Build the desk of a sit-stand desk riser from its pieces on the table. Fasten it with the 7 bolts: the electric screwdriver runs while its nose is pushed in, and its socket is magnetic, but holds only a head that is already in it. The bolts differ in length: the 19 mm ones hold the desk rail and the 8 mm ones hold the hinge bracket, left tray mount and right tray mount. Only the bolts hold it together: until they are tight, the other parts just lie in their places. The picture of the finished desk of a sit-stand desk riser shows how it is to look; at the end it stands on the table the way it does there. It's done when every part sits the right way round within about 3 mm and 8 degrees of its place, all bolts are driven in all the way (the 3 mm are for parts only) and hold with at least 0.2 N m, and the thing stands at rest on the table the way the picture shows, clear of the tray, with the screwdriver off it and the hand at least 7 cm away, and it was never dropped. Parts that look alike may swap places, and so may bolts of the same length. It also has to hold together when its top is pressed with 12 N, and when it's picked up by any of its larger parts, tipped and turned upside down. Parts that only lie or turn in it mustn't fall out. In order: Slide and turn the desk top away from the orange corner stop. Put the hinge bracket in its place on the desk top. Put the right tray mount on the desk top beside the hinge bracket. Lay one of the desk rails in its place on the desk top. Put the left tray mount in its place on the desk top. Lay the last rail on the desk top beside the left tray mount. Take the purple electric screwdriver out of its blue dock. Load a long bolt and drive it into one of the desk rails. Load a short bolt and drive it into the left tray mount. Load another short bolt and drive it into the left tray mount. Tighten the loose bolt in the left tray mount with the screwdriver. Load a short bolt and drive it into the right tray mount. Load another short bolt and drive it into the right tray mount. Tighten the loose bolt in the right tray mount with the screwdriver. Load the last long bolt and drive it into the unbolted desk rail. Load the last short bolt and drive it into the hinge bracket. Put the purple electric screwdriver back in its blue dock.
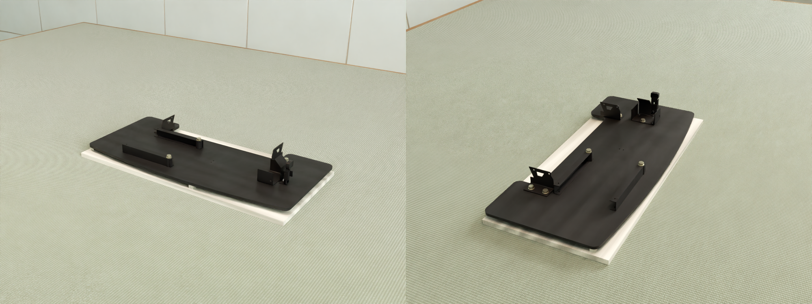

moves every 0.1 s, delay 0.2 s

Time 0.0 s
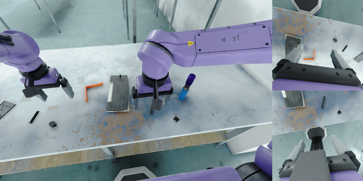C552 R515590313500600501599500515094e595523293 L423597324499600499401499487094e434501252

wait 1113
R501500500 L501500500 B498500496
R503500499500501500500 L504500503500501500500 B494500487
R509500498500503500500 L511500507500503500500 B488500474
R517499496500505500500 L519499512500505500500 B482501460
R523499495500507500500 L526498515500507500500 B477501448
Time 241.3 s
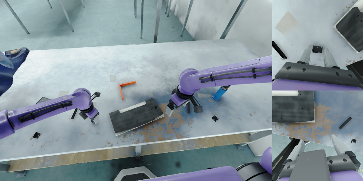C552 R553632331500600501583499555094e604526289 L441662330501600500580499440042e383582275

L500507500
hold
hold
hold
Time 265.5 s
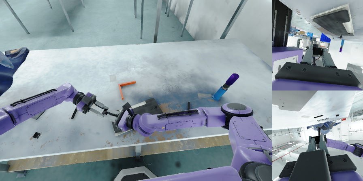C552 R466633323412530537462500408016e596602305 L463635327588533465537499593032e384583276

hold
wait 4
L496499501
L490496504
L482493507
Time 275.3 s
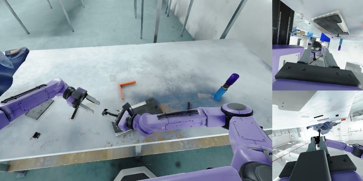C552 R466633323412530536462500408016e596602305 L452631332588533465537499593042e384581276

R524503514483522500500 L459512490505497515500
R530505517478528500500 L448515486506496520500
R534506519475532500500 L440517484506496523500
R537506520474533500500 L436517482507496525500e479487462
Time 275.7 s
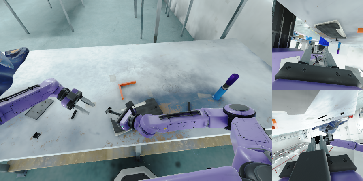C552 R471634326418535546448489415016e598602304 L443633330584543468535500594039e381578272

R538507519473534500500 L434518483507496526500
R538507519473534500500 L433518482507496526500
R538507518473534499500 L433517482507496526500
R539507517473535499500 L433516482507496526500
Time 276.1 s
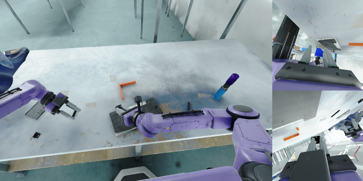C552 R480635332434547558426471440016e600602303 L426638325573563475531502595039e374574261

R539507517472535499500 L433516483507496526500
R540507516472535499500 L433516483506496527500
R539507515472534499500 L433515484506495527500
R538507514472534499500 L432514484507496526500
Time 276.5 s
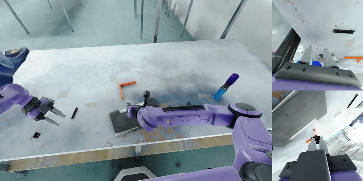C552 R493637338459567561410458486016e600600304 L403644319551584485525502597039e370572249

R537506513472534499500 L431515483507495526500
R536505512472535499500 L432515483507496526500
R535503512473535500500 L434516483506496526500
R534502512473535500500 L442519486506496523500
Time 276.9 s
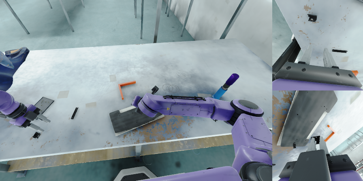C552 R505640343480585549413461531016e599597306 L382649314527596493520501598039e368571238

R535503512473534500500e497498503 L454524489505497518500
R534504510473533499500 L469527493503498513500
R533504509473532499500 L483527497
R528509507477528500500 L492521499
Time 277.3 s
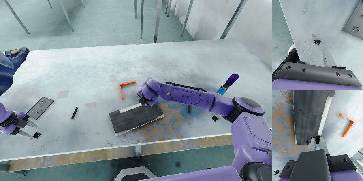C552 R515641348495596528432476570016e599595307 L364655310504600500516499599039e368573231

R522518506482522500500 L497513500
R515525504488515500500
R508528502
R504522501
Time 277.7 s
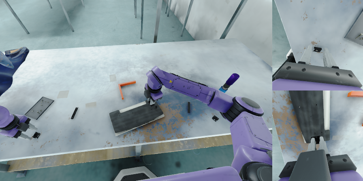C552 R523643350499600506454494589016e598595307 L362661309500600500515500599039e368573231

R501514500
hold
hold
R500501499
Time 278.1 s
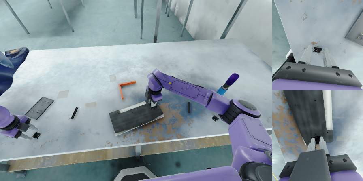C552 R525651351500600500460500592016e597598306 L361661309499600500515500599039e368573232

hold
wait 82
R501502500
R501504499
R502506498
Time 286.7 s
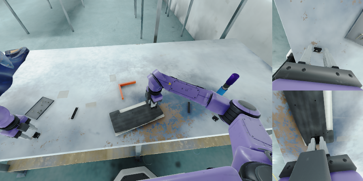C552 R525651351500600500460500592016e597598306 L361661309499600501515500599039e368573232

R502507498
R502507498
R502507498
R502507498
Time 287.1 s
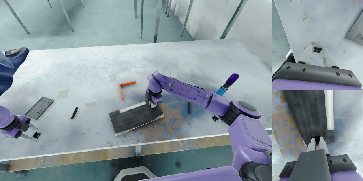C552 R526653350500600500460500592016e598599306 L361661309499600501515500599039e368573232

R502508498
R501508499
R501509500
R500508500
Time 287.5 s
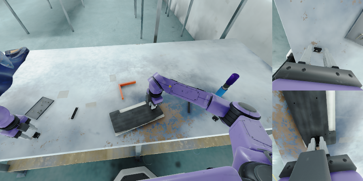C552 R526655350500600500460500592016e598600305 L361661309499600501515500599039e368573232

R500508500
hold
R500500500
hold
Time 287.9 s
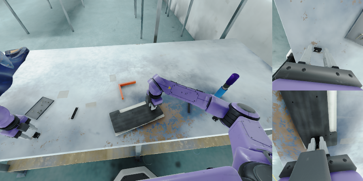C552 R526657350500600500460500592016e598601305 L361661309499600501515500599039e368573232

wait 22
R500501500
hold
R500502500
R500502501
R499503502
hold
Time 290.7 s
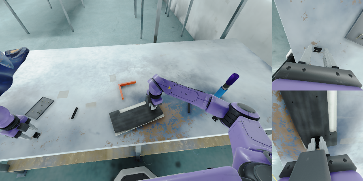C552 R526658350500600500460500592016e598601305 L361661309499600501515500599039e368573232

hold
hold
R500503503
R501503503500500501500
hold
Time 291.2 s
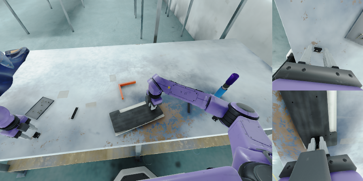C552 R526658350500600500460500592016e597601305 L361661309499600501515499599039e368573232

hold
R500502501
R499501501
hold
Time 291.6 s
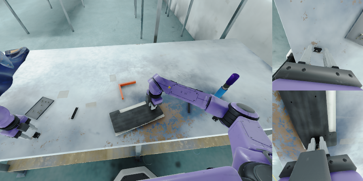C552 R526658350499600500461500592016e598601305 L361661309499600501515500599039e368573232

R500501502
hold
R501501502
hold
R501502501501498500500
R501502500501496500500
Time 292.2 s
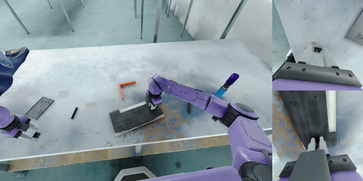C552 R526658351500600499461500592016e597601305 L361661309499600501515499599039e368573232

hold
R501502500501499500500
R501502500500503500500
R501503500500506500500
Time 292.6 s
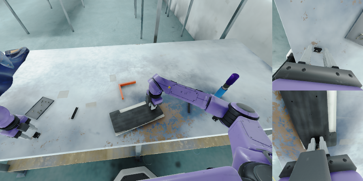C552 R526658351499600500458500591016e598601305 L361661309499600501515499599039e368573232

R501503500500506500500
R501503500500503500500
R501504500500500500500
R501504500500498500500
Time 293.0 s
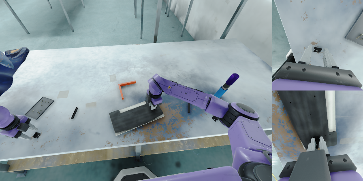C552 R526658351500600500462500592016e598601305 L361661309499600501515500599039e368573232

hold
R501504500500498500500
hold
hold
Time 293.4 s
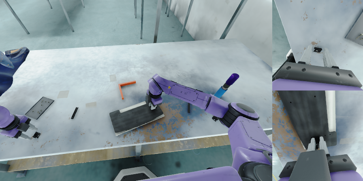C552 R526658351500600500461500592016e598601305 L361661309499600501515499599039e368573232

hold
hold
R501504500
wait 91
L500501501
L500503501
L499506502
L499507502500501500500
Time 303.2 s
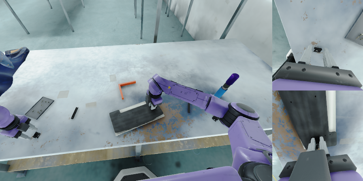C552 R526658351500600500461500592016e598601305 L361661309499600501515499599039e368573232

L498507502
L499507502
L499508502
L500508501
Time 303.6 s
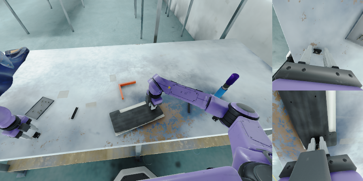C552 R526658351500600500461500592016e598601305 L361663310499600501516499599039e368573233

L499508500
L500507500
L500506500
L500504500
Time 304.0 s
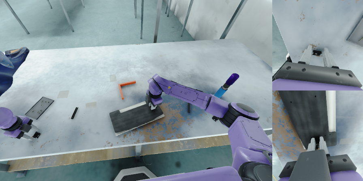C552 R526658351500600500461500592016e598601305 L361666310499600501516499599039e368573235

hold
hold
hold
hold
hold
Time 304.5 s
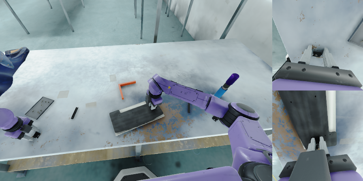C552 R526658351500600500461500592016e598601305 L360667310499600501516499599039e368574235

hold
hold
hold
hold
L501500501500500500460
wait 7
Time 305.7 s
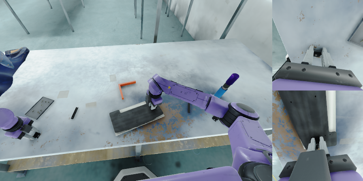C552 R526658351500600500461500592016e598601305 L361667310499600501516499599029e368574235

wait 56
R501504500500500500515 L500498500
R501504500500500500507 L501489501
L502478502
L506467502500500499500
L513462503499501496500
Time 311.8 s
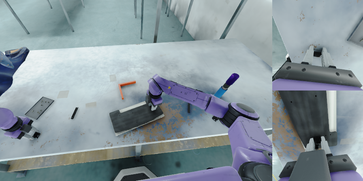C552 R526658350500600500461500592023e598601305 L361665310499600501516499599029e368574235

L529464505497502491500
R500500500 L545471507495503486500
R500493500 L559480510494504482500
R500482500 L568486511494504480500
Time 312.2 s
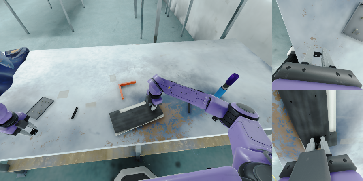C552 R527658351500600500461500592023e598601305 L366654311504600500517499599029e368573231

R500468500 L572489511494504478500
R498459500500496501500 L573490511493504477500
R493458497501486502500 L574490511493504477500
R488464495503474503500 L574489511493504477500
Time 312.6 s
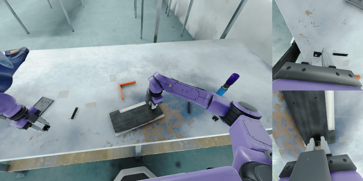C552 R526653350500600500461499592023e598599305 L386650314524597493521501598029e368571236

R483474492504465504500 L574489511494504477500e506501532
R481482491505459504500 L573488510494504477500
R479487489504457504500 L573488510494504477500
R478489489504456505500 L574488511494504476500
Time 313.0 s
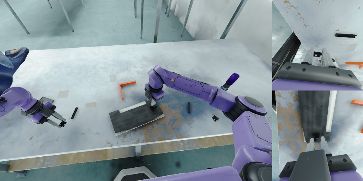C552 R523641349496600503438495578023e599593307 L408646317546588485526503597029e369570246

R478490489505456505500 L574489512494504476500e514508538
R477491489505456505500 L573489513494504477500
R478491489505456505500 L573488513494504477500
R478490489505456505500 L572487513494503477500
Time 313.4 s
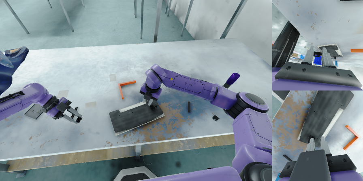C552 R516637345490599505409489541023e599590309 L431642321565573477531502595029e372570257

R478490489505456505500 L569488512494503478500e522518536
R478491488506457504500e493494503 L562490511494503480500
R478491489507457503500 L550492509495502484500
R479491489508457503500 L536495507496501488500
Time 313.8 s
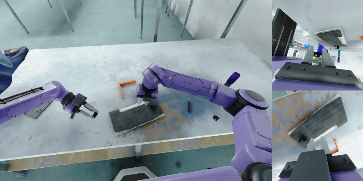C552 R509634341483599503402483494023e598588310 L452638325579554470536500593029e378573269

R479491489508456502500 L522497504
R479491489509456502500 L511499502499500496500
R479491489509456501500
R479491489510457501500
